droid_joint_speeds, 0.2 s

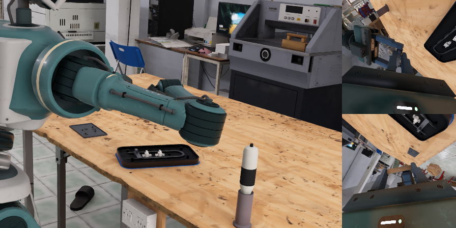R joints 69 68 -79 134 -102 26 -45, 401 -75 211, 38 81 -44, -76 1 -65, 62. L joints 59 38 -71 132 44 -45 74, 384 -55 206, 37 -82 -44, 52 57 -63, 13. Torso joints 341. Base. Camera -485 -1133 592, 65 71 -28, 75 -66 6

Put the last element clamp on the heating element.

[0.00, 0.00, 0.00, 0.00, 0.00, 0.00, 0.00, 0.52, 0.00, -0.04, -0.01, -0.04, -0.01, 0.00, -0.01, 0.88, 0.000, 0.000, 0.000, 0.00]
